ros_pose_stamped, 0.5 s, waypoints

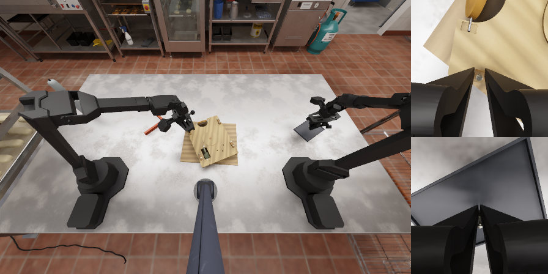R 327 -579 785, 1 0 -100, -18 98 0, 2. L 304 88 821, 9 -15 -98, -84 -54 0, 11. Head 0 60. Camera -93 0 1412, 50 0 -87, 0 -100 0
right_pose: {position: {x: 0.3267, y: -0.5793, z: 0.7852}, orientation: {x: -0.091, y: 0.996, z: -0.001, w: 0.005}}
right_gripper: {position: 0.0018}
left_pose: {position: {x: 0.3045, y: 0.0882, z: 0.8209}, orientation: {x: 0.874, y: -0.478, z: 0.076, w: 0.042}}
left_gripper: {position: 0.0110}
head: {pan: 0.001, tilt: 1.046}

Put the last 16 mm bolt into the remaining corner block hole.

right_pose: {position: {x: 0.3672, y: -0.5329, z: 0.8201}, orientation: {x: -0.198, y: 0.978, z: 0.047, w: 0.048}}
right_gripper: {position: 0.0000}
left_pose: {position: {x: 0.3078, y: 0.0831, z: 0.8414}, orientation: {x: 0.873, y: -0.478, z: 0.085, w: 0.046}}
left_gripper: {position: 0.0128}
